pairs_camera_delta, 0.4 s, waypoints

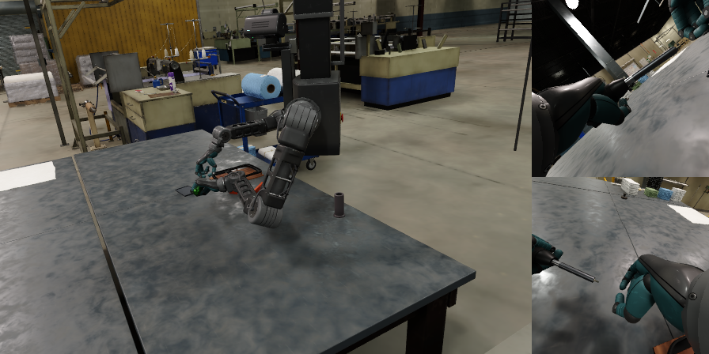R -279 6 1897, 18 98 1, -98 18 6, 2, tips 18 35 106, 19 59 108, 6 44 74, -10 41 65. L -317 91 1727, -64 73 23, 77 64 10, 0, tips 35 -64 103, 20 -38 67, 5 -37 67, -9 -35 60. Base. Camera 772, -8 -93 -36

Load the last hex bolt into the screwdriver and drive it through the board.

R: position x=+1 y=+0 z=-1 rotation rx=+0.1 ry=-0.1 rz=+0.2 grip=+1 thumb thumb_x=+0 thumb_y=+0 thumb_z=+0 index index_x=+0 index_y=+0 index_z=+0 middle middle_x=+0 middle_y=+0 middle_z=+0 ring ring_x=+0 ring_y=+0 ring_z=+0 | L: position x=+1 y=+0 z=-1 rotation rx=-0.7 ry=+0.4 rz=+0.2 thumb thumb_x=-1 thumb_y=+0 thumb_z=+0 index index_x=+0 index_y=-9 index_z=-10 middle middle_x=+0 middle_y=-9 middle_z=-8 ring ring_x=-1 ring_y=-7 ring_z=-6 | base forward=-16 left=-14 turn_left=-11.7
